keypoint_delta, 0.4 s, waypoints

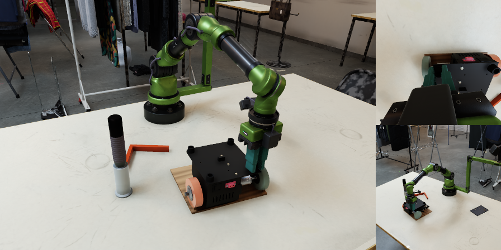R 181 448 601, 0 100 1, -88 0 -48, 18. Camera 557, 1 49 87, 100 -2 0

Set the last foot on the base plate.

R499500499512500507492500497
